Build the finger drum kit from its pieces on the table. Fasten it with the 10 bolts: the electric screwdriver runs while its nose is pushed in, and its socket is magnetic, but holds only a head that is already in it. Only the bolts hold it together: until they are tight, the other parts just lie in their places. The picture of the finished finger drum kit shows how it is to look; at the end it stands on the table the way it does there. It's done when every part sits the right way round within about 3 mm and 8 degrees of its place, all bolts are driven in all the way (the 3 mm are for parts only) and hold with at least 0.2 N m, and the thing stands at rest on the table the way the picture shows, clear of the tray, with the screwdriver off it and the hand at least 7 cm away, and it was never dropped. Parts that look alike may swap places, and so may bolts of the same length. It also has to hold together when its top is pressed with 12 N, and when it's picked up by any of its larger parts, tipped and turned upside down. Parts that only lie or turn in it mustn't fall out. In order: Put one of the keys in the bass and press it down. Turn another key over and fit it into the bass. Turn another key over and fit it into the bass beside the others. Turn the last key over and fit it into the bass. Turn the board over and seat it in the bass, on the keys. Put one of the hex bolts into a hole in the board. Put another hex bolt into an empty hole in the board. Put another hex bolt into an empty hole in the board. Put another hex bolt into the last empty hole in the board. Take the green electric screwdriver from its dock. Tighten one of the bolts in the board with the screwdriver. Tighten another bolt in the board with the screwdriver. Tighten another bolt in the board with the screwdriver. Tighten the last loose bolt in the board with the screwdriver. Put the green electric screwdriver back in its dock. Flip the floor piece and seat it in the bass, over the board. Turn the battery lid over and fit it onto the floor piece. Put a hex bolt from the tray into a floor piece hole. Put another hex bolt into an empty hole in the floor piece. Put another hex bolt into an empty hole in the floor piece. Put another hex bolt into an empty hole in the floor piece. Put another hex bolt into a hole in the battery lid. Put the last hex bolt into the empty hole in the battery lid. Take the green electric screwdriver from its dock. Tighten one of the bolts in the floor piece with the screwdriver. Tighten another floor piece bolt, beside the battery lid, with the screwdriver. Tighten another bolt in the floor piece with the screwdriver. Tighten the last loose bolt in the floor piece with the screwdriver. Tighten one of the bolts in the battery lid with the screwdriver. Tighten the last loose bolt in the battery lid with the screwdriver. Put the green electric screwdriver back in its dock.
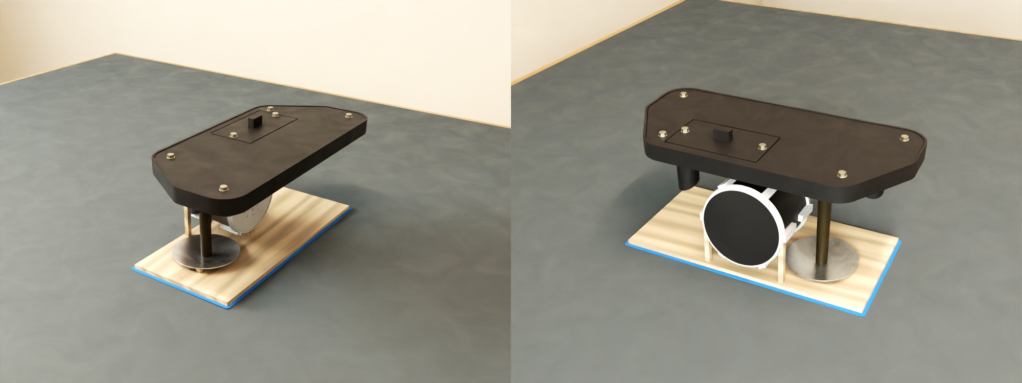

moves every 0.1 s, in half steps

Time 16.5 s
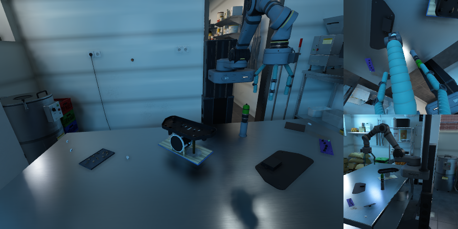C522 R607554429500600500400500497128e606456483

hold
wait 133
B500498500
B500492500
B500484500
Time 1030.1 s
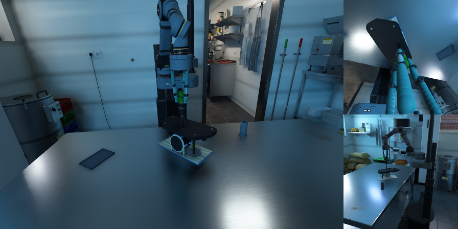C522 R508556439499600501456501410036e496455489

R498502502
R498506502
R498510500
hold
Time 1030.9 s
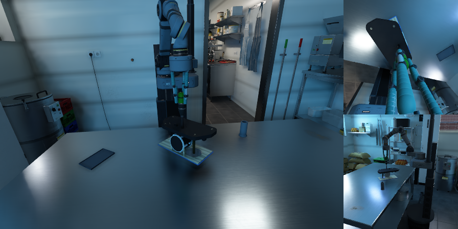C522 R508557439500600501457500410036e496455489

R500506500
R500508500
hold
R498506500
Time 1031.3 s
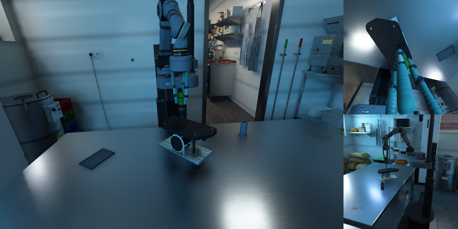C522 R508557439499600501457500410036e496455489

R498508500
hold
hold
R498508500
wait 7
R500506500
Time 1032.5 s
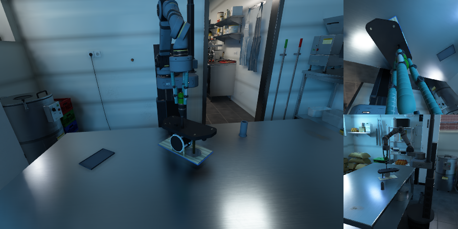C522 R508557439500600501457500410036e496455489

R500498500
R500494502
R500498502
R500502502
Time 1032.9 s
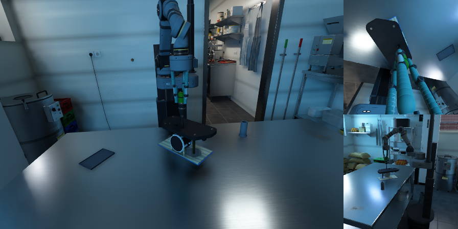C522 R508556439499600500456500410036e496455489

R500510502500500500500
R500516502
R500512500
hold
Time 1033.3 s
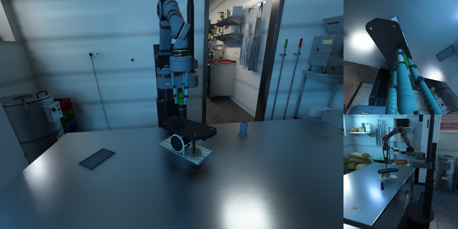C522 R508557439499600500457499410036e496455489

hold
hold
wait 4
R500500500
R500484500
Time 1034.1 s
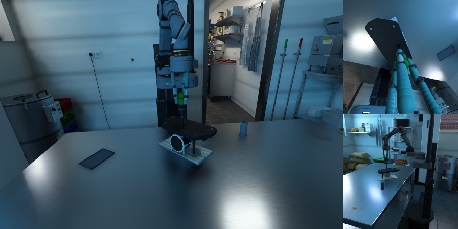C522 R508557439499600500456500410036e496455489

R502468500
R506454499
R526454495
R555470489
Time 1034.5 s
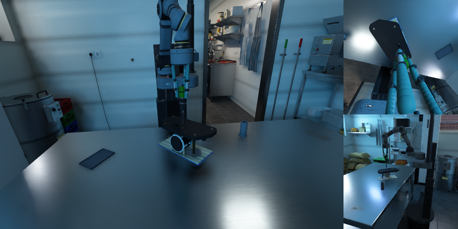C522 R510549439500600501456500410036e497454491

R578486483
R590498482
R588506483
R582510484
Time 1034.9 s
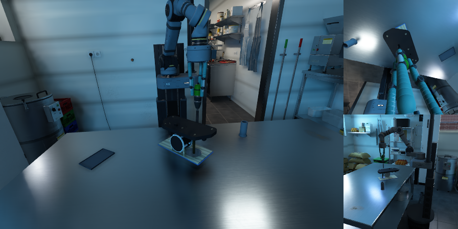C522 R529548435499600501456500410036e508457486

R572512484
R560512486
R545514489
R526516495
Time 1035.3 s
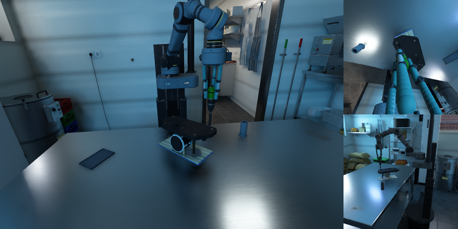C522 R543551432499600501456500410036e517461482

R510514498
R502506500
hold
hold
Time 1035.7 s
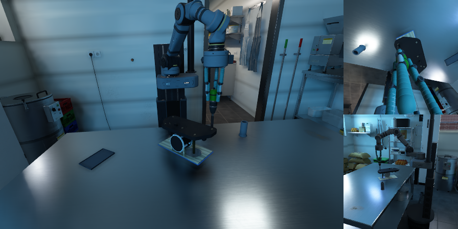C522 R544553432499600500456500410036e518462481

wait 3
R500498500
hold
hold
R500500500
R502502500
R502506500
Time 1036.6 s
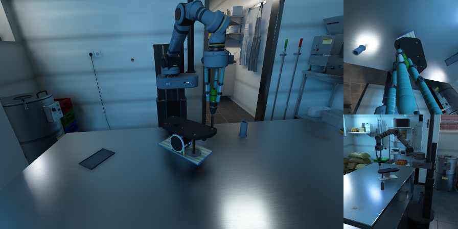C522 R544554431499600500456500410036e518462481

R500506500
R498508500
R500508500
R500506500
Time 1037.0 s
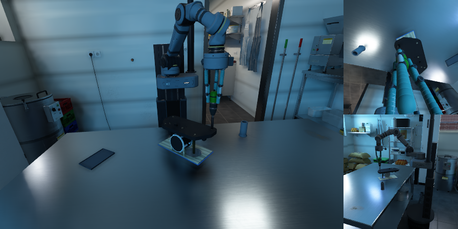C522 R544555431499600500456500410036e519463480

R500498500
hold
hold
hold
hold
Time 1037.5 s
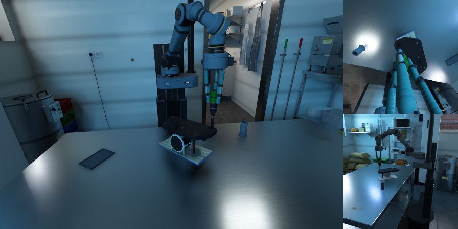C522 R544555431499600500456500410036e519463480

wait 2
R500500500
R500504500
R500506502
R500508502
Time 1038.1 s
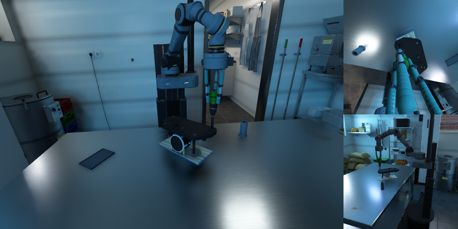C522 R544556431499600500456500410036e519463480

R500506500502500500500
R500506500
R498508500
hold
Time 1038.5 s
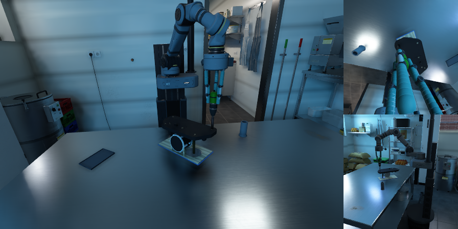C522 R544556431500600501456501410036e519463480

R500506500
R500508500
R500506500
hold
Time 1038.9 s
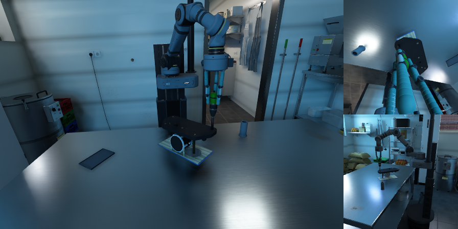C522 R544557431500600501457501410036e519463480

R500506500
R500508500
hold
hold
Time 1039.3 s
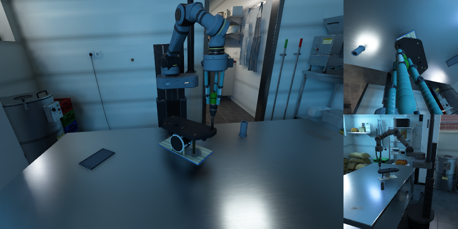C522 R544557431500600501457500410036e519463480

hold
R500508500
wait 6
R498502500
R498494500
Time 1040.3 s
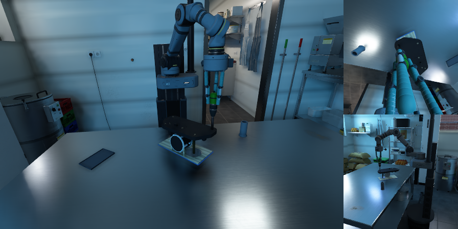C522 R544557431500600501457500410036e519463480

R498494500
hold
R500504500
R500512500
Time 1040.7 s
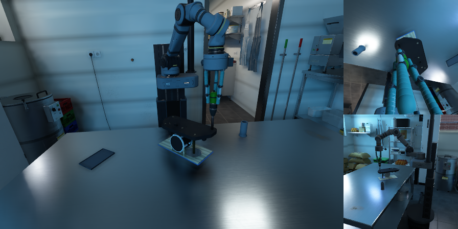C522 R544556431500600501456501410036e518463480

R500514500
hold
hold
hold
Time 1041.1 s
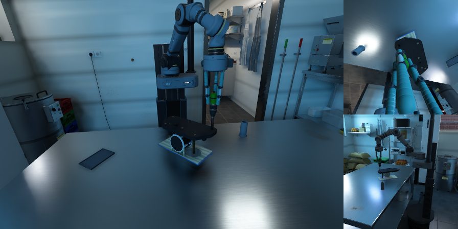C522 R544557431500600501457501410036e519463480

hold
hold
hold
hold
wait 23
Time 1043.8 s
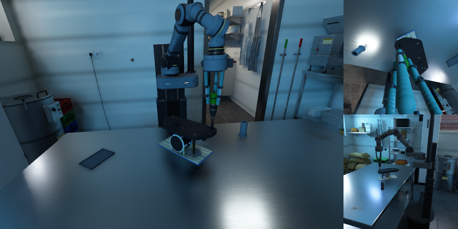C522 R544557431500600501456501410036e519463480

hold
hold
hold
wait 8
R500496500
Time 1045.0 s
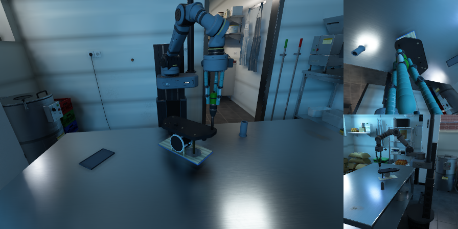C522 R544557431500600501456501410036e519463480

R500478500
R510476508
R524476518
R543486530
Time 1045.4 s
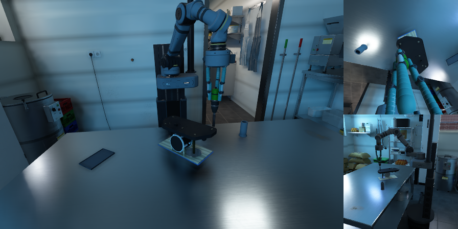C522 R547552434500600501456501410036e519462482

R559496540
R570504546
R573506551
R576506555
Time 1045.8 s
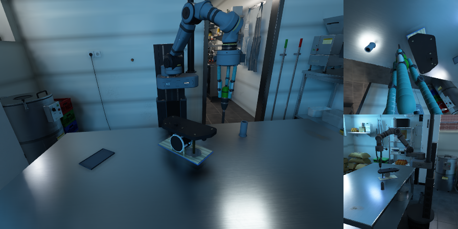C522 R563554444499600501456500410036e527461487

R575504553
R577506552
R578508554
R578508554
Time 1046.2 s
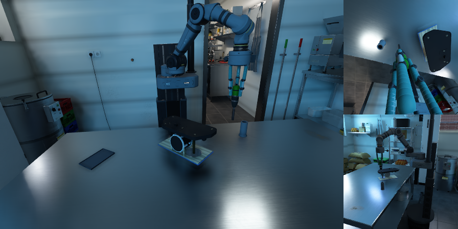C522 R580556456499600501456500410036e538462492

R575508553
R571508549
R566508546
R557510540
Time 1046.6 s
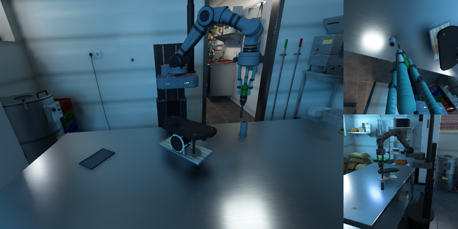C522 R595558466499600501456500410036e549464496

R547510532
R531512523
R516514511
R505512505
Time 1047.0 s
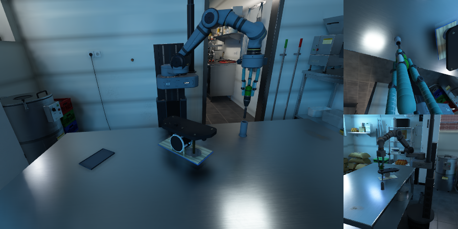C522 R601561471499600501456500410036e554466498

hold
hold
hold
hold
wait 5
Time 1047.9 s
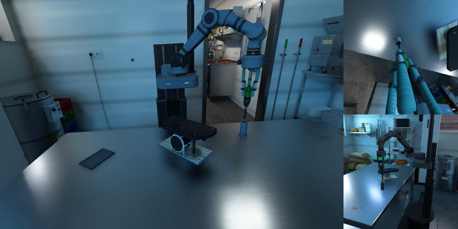C522 R601562471499600501456501410036e554466498

R500506500
R500520500
R500534500
R498544500
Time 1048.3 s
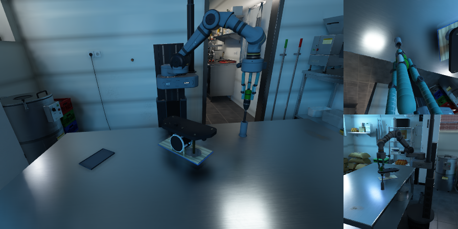C522 R601567470499600501456501410036e556468497

R498546500
R500546500
R500544500
R498542500
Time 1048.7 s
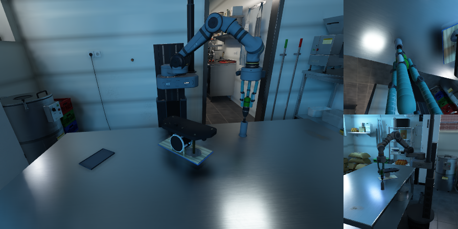C522 R601578470499600501456501410036e558472495

R498536500
R498528502
R500516502
hold
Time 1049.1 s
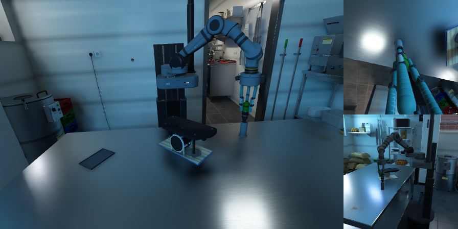C522 R601584471499600501456501410036e560475494

R500498500498500500500
hold
hold
hold
R500502500
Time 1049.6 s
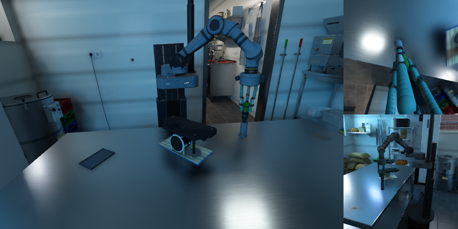C522 R601584471499600500456500410036e560475495

R500506500
R500508500
R498508500
R498508500
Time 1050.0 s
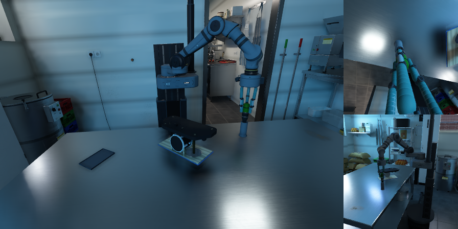C522 R601586471499600500456500410036e561476494

R498508500
R500508500
R498508500
R498508500
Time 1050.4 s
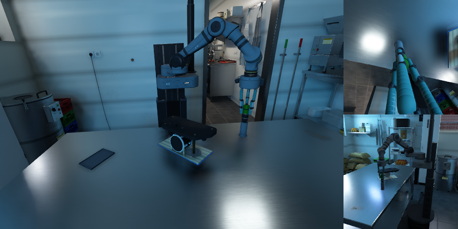C522 R601588471500600500456500410036e561477494

R500498500500500500500
R498498500
hold
hold
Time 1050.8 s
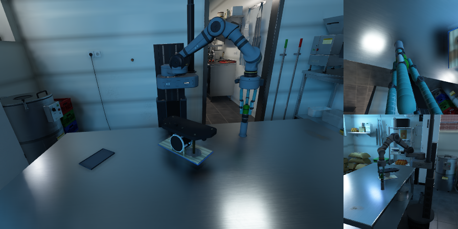C522 R601588471500600500457500410036e561477494

hold
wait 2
R498500500500500502515
R498500500500500502510
hold
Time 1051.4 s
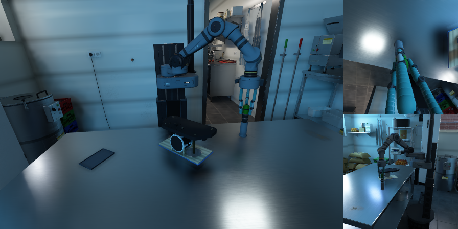C522 R601588471500600500456500410044e561477494

hold
R500500500500500500509
R500498500
R500494500
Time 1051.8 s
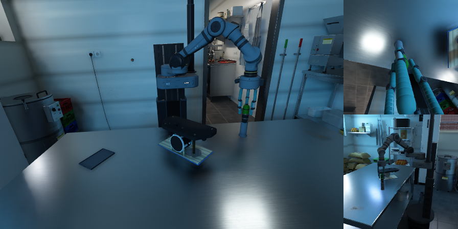C522 R601588471500600500456500410055e561477494

R500484500
R500470498
R500454498
R500444500
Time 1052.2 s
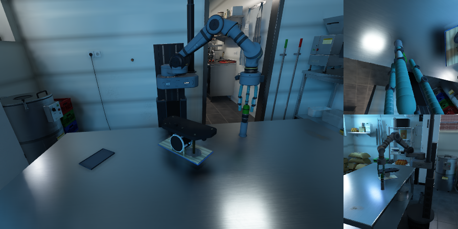C522 R601581470500600500457500410054e559474495

R500442500
R500446500
R500452502
R500462502
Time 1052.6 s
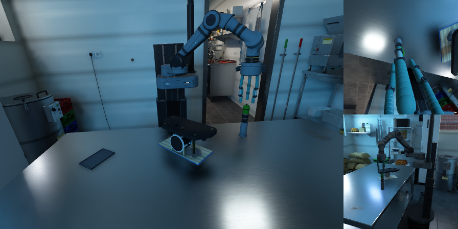C522 R601569471500600500457500410054e556468497

R500478500
hold
hold
hold
